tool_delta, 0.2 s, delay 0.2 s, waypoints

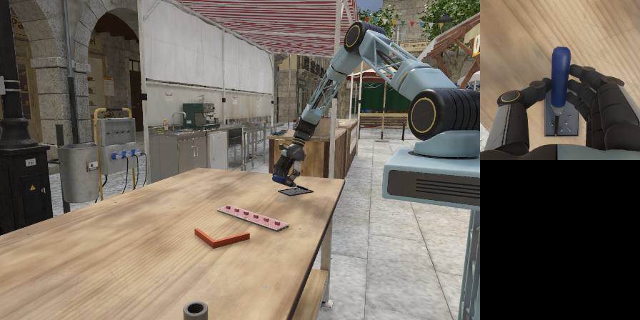R 213 344 1493, -35 92 -18, -47 -1 88, 25, tips 0 -26 175, 30 23 178, 0 22 178, -30 22 178. Base. Camera 1177, 0 16 99, 100 0 0

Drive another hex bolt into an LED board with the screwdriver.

R495499500500500500485t500526489i500486495m500488496r500485494 B500500500
